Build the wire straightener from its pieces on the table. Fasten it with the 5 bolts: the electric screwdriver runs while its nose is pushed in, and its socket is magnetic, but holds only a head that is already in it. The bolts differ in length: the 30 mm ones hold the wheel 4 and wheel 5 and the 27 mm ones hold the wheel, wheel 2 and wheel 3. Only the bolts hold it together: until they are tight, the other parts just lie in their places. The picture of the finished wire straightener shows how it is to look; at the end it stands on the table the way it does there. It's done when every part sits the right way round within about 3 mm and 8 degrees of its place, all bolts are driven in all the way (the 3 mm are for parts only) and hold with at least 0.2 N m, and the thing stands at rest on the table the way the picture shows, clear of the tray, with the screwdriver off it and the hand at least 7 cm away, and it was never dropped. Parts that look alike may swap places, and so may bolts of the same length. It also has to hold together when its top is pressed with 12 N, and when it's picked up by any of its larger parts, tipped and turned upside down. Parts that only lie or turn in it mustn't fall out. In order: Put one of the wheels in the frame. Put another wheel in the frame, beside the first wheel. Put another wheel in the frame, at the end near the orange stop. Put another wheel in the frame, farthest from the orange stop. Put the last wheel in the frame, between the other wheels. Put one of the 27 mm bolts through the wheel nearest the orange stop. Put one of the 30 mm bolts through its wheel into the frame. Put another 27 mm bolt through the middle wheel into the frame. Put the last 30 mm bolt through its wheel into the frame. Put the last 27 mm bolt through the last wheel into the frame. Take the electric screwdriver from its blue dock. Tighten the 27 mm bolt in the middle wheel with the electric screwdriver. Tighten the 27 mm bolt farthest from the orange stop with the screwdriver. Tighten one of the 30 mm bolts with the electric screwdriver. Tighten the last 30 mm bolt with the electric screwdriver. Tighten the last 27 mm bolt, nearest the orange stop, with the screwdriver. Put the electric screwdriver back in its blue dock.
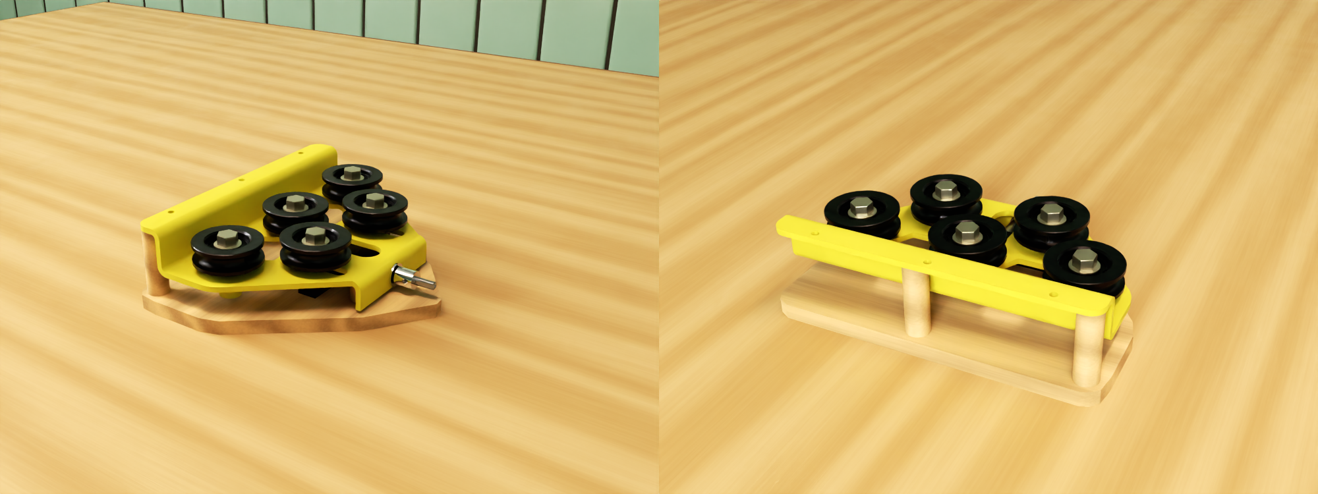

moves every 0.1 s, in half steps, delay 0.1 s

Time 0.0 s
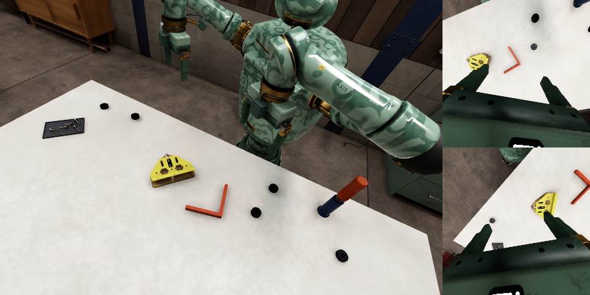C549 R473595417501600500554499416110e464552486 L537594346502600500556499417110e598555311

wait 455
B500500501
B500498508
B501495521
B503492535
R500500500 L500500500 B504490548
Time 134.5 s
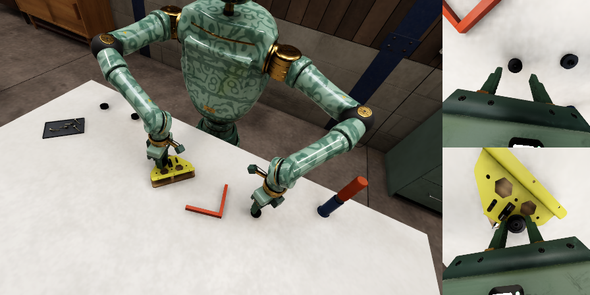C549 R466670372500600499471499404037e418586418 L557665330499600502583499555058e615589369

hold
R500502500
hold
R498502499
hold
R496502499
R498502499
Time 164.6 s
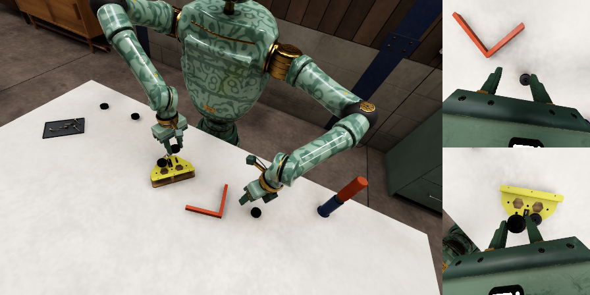C549 R479653375509599495430503429037e433555417 L549660332487599508585507552058e614584368

R505542510506498513500 L542526489490494480500
R502544505502500505500 L525514494494496487500
R499540502
R499528502 L501500503499500497500
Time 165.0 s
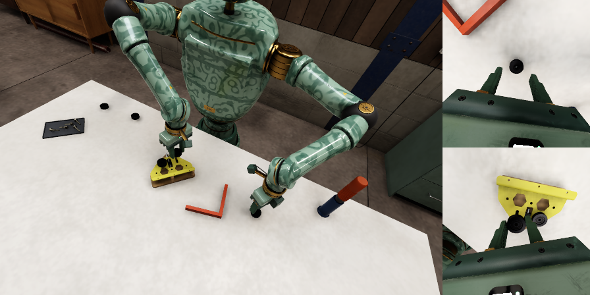C549 R480662377500600500430500428037e438560413 L557665330499600502583500555058e614585368

R499512502
hold
L500498500
hold
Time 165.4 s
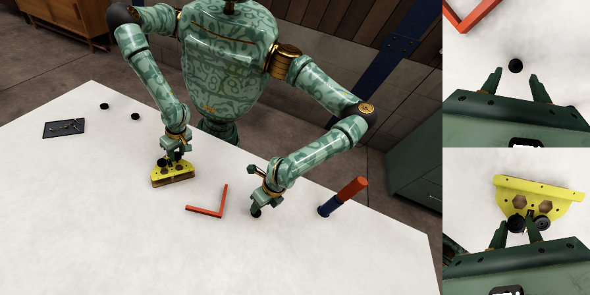C549 R480665377500600500430500428037e438561412 L557665330500600502583499555058e614585368

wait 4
R501502503e494506500
R501506503
R502510501
R500510500e497512497
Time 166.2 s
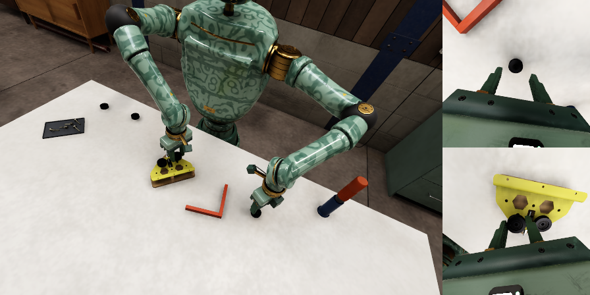C549 R480666377500600500430500429037e438563412 L557665330500600502583499555058e614585368

R501510503 Le499492497
R501510503e492516499
R500508500
R499510502
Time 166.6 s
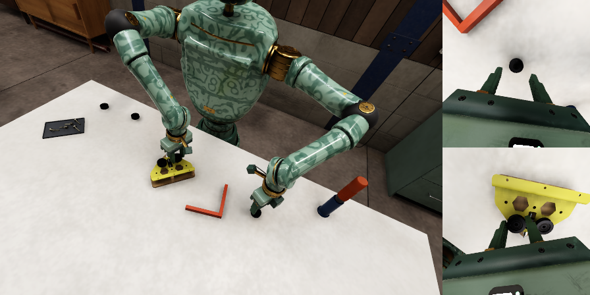C549 R480669377500600500430500428037e437566412 L556665330500600501583499555058e613584367

R502510501
R500508500
R499500502
hold
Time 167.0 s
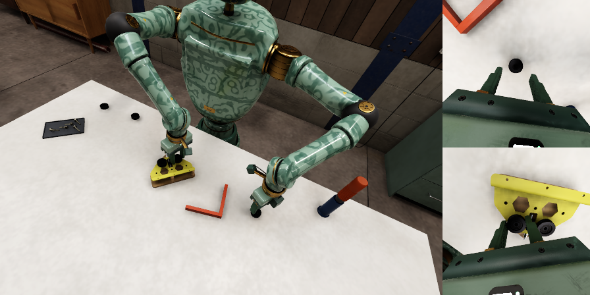C549 R480670377500600499430500428037e437567412 L557665330500600502583499555058e613584367

R500500500
hold
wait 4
R498500499
hold
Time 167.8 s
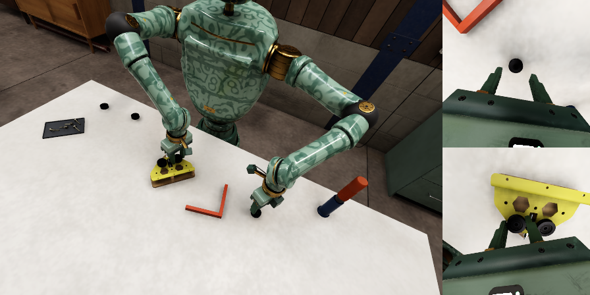C549 R480670377500600500430500428037e437567412 L557665330500600502583499555058e613584367

R498502499
R498502499
R496502499
hold
hold
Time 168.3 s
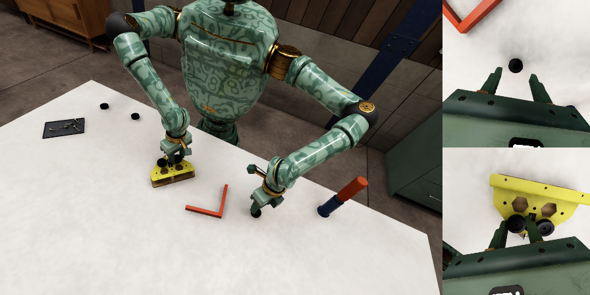C549 R480670376500600500430500428037e436567412 L557665330500600502583499555058e613584367

R497502501
R496502501
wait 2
R500500500
hold
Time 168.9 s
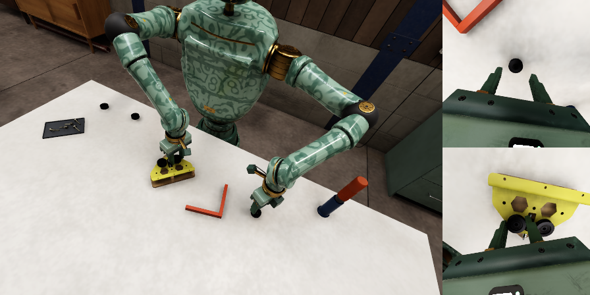C549 R480670377500600500430500428037e436567412 L557665330500600502583499555058e613584367

hold
R499500502
hold
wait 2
Re482520502
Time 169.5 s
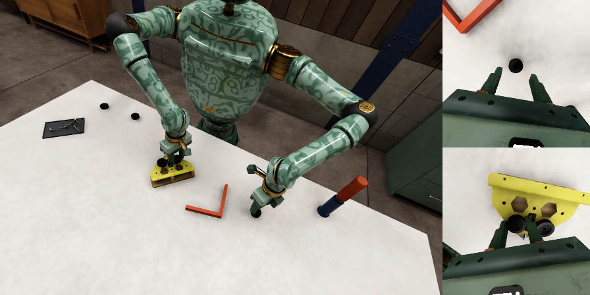C549 R479671377500600500430500428037e436567412 L557665330500600502583499555058e613584367

hold
hold
hold
hold
hold
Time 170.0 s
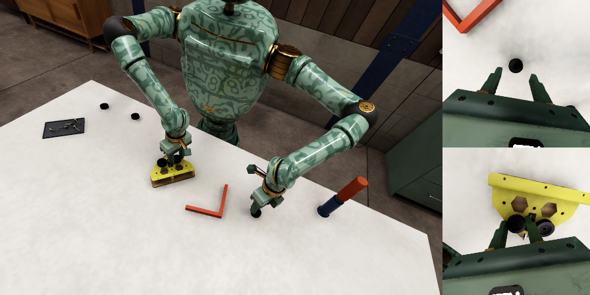C549 R479671377500600500430500428037e434570412 L557665330500600502583499555058e613584367

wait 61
L500504500
L500522500
L500536500
L500544500
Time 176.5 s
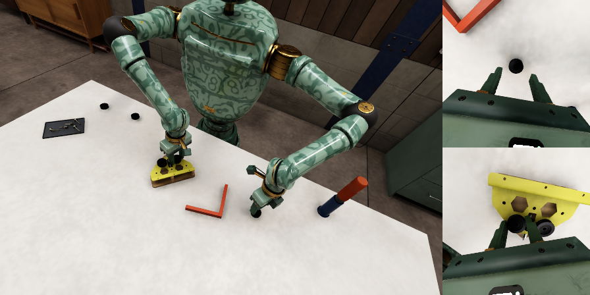C549 R479671377500600500430500428037e434570412 L557668330500600502583499555058e612585367

L500542500
L500536500
L500526500
L499514502
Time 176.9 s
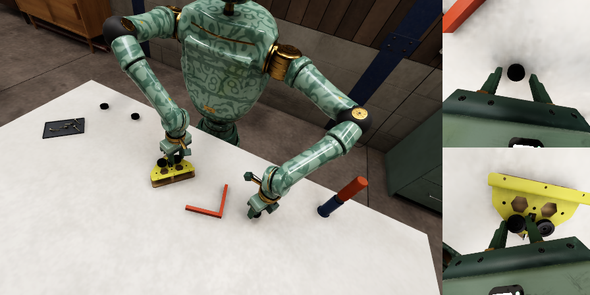C549 R479671377500600500430500428037e434570412 L557677330500600502583499555058e610589365

hold
hold
L500500500500500500467
hold
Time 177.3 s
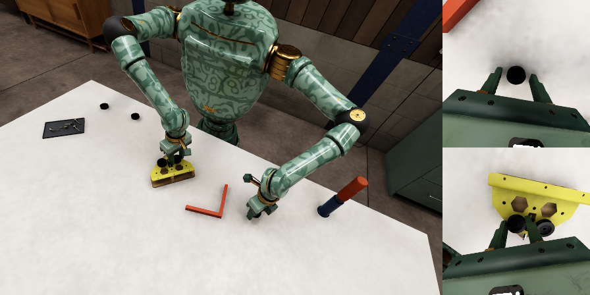C549 R479671377500600500430500428037e434570412 L557678330500600502583499555056e610589365

hold
L499498502
hold
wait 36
R500500500500500500515
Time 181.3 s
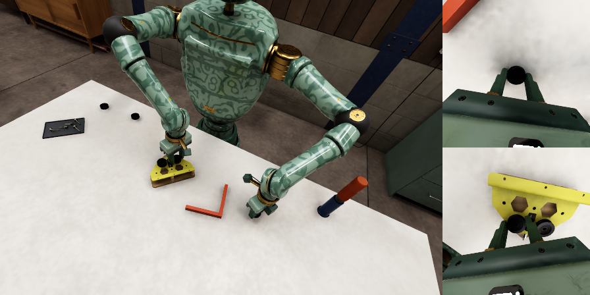C549 R479671377500600500430500428037e434570412 L557678330500600502583499555037e610589365

R500500500500500500506
hold
hold
R501490503 L502490501
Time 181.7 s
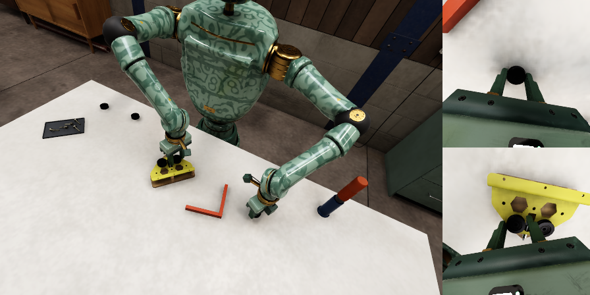C549 R479671376500600500430500429043e434570412 L556678330500600502583499555037e610589365

R499468502 L499466502
R496446499496498499500 L492442504501498503500
R493438495493490491500 L475430510506492508500
R492444493491484484500 L457432514511488517500
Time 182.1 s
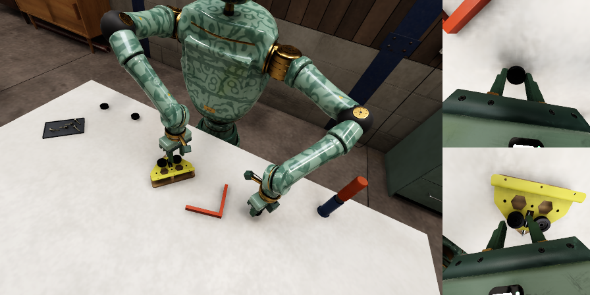C549 R479663376501600498431499427043e430564415 L555670330498600502583500556037e612585367

R491454490488480479500 L443444518513484522500
R491460490485476476513 L436452520516480527500
R491462490483474475500 L432454518518478528500
R491462490482474474500 L430454518520478528500
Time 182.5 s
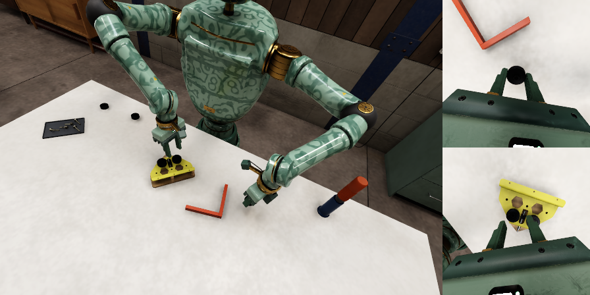C549 R477653374518598490444501417055e418562422 L543658334481598511574507567037e612584366

R489462490481476476500 L430454518520480526500
R487462489478478477500 L431452520522480527500
R488460487478478477500 L432452523522480527500
R488460487478476477500 L432452524523480525500e491500495
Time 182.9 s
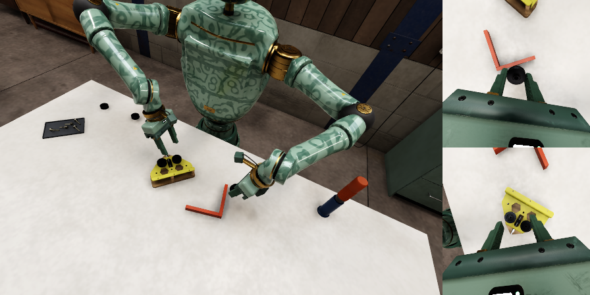C549 R474645372537591480459496409056e406566431 L528648338460589521561508579037e610586365

R486462486476478479500 L432452523525482526500
R485462488474480478500 L431452520525484526500
R487460489473480480500 L433454521525484524500
R487460489473480480500 L433454521525484524500
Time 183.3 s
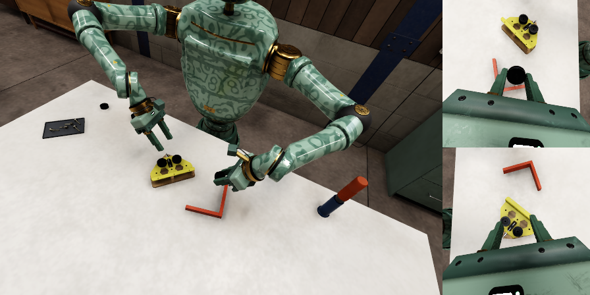C549 R471636369554579472473484405056e397573440 L513637342442576530549503587037e606587363

R487460489471480479500 L436454520528484523500
R487460489471482481500 L434454517530486523500
R487460489471484481500 L432452518530486523500
R487460489469484480500 L432450518530486523500
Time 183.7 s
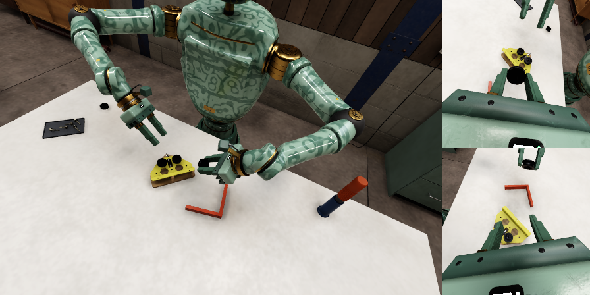C549 R468628367568564465483467407056e391582447 L499628346427558537540492591037e602590361

R486458491468486482500 L434450519531488522500
R486458491468486482500 L436450520531490522500e470516489
R486458491466488482500 L436450520531492522500
R486458491466490482500 L436450520531492522500
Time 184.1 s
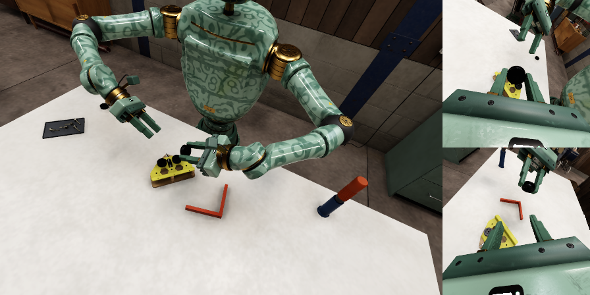C549 R465619365579546460487448415056e389591452 L485617350417537541535476591037e595594359

R486458491466490483500 L438450520533492520500
R486458491466490483500 L439450521533494520500
R486458491466494483500 L442450520533496520500
R484458492464496483500 L445452517529496519500
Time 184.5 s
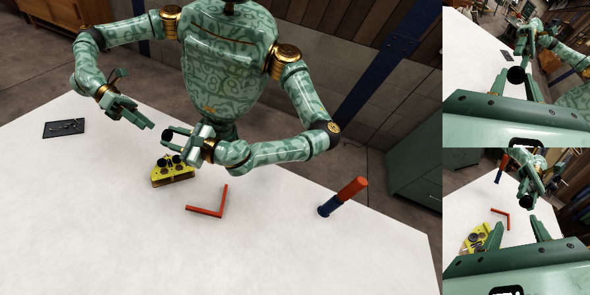C549 R461611363587525457485430430056e390600454 L471606354411514544536460584037e586600357

R482458491464496483500 L457462512524496515500
R484462492467496484500 L471474509517498510500
R489470494475496487500 L487486506
R495478496482498491500 L497494503501500503500
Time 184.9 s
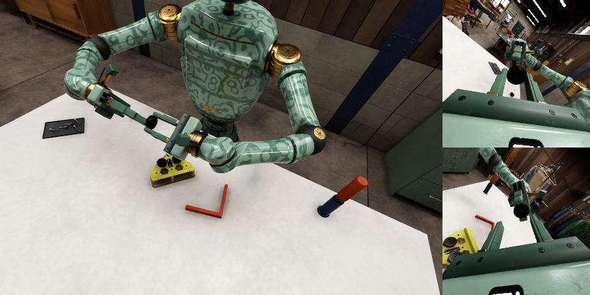C549 R457603361589505455479417449056e392608455 L463599356410499544538450578037e581604357

hold
hold
R502498501
hold
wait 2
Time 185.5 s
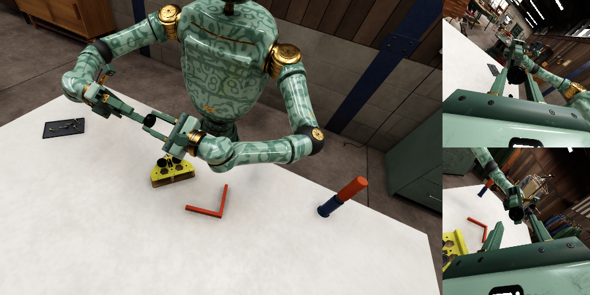C549 R457601360590500456477415453056e393609454 L463599356410498544539451578037e581604357

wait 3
R511498498
R526498492
R534498487e507496479
R537496486
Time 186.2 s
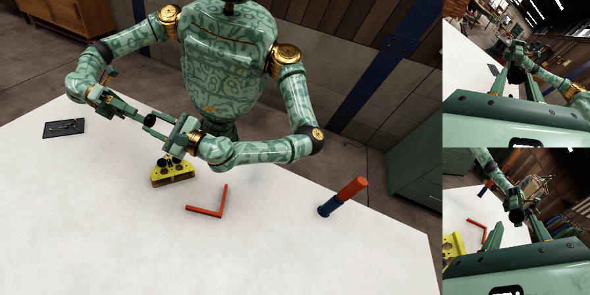C549 R461601358590500456477415453056e394608452 L463599356410498544539451578037e581605357

R534496487
R529496489
R517498493
R507498498
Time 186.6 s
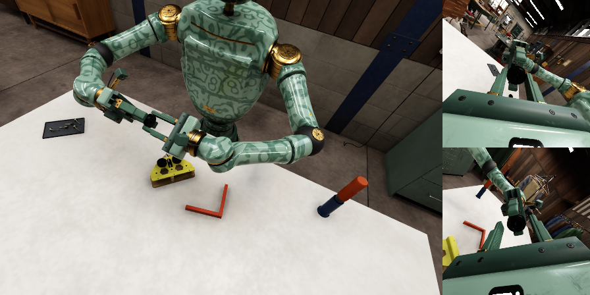C549 R467600356590500456477415453056e396608448 L463599356410498544539451578037e581605357

hold
R499498502500500500469
hold
hold
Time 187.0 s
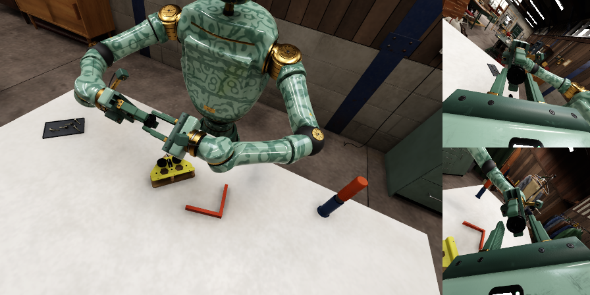C549 R467600356590500456477415453037e396608448 L463599356410498544539451578037e581604357

L501500503
hold
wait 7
L502500501500500500514
L502500501500500500513
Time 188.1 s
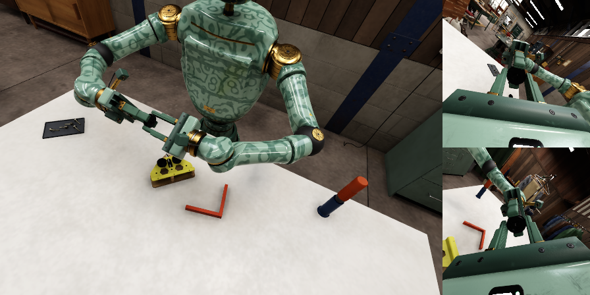C549 R467600356590500456477415453037e396608448 L463599356410498543539451578039e581605357

hold
R501500503
L504498499
L515498495
L525500490
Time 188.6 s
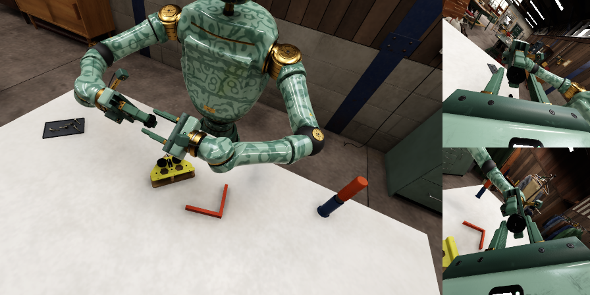C549 R467600356590500456477415453037e396608448 L464599356410498543538451578050e582605357

L527500489
L520500490
L510500495
hold
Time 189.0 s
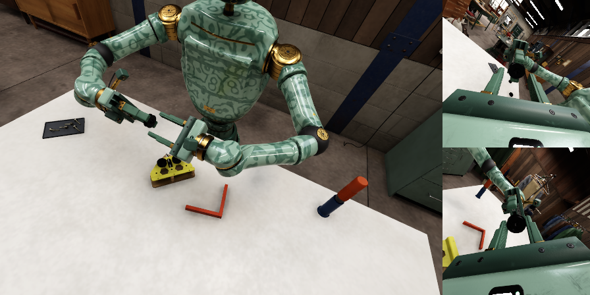C549 R467600356590500456477415453037e396608448 L468600353410498543538451578050e585605358

hold
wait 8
L502498501
R503506503498500506500 L517498493
R509514505495498515500 L540496484
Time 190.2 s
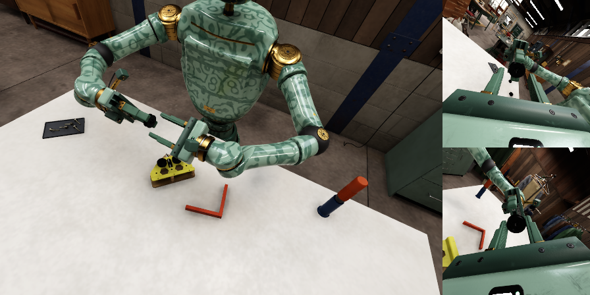C549 R467601356590501456478414454037e396608448 L470600353410498543538451578050e586605358

R514524507493498525500 L563494473e544484507
R518532509490498533500 L580492465
R517536510489496536500 L589492459
R517536510491494537500 L591490458
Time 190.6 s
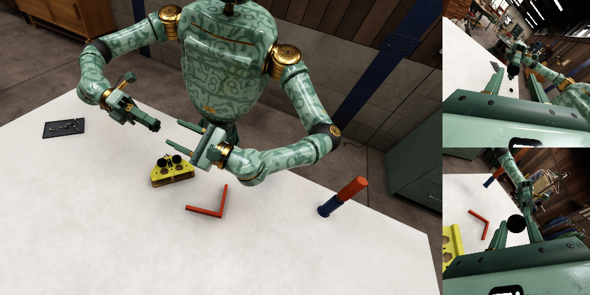C549 R470608357589517457498409459037e394604447 L485598345410498543538451578050e597602361

R516536510491494537500 L589492458
R516536510491492537500 L587492459
R516536510492490535500 L572494466
R515536512492490535500 L553496476
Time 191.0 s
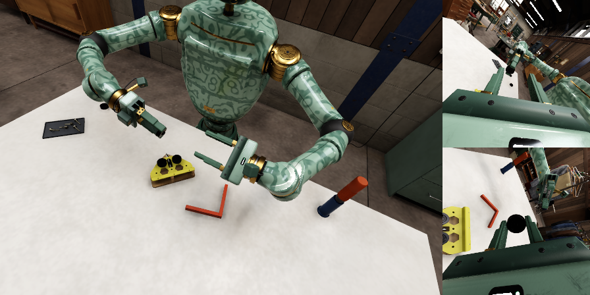C549 R473616359583538460525409466037e394597445 L503597337410498543538450578050e605599364

R513536511491490537500 L530498487
R513536511493488538500e507456479 L512498496
R515536512494486536500
R515536512494484534500
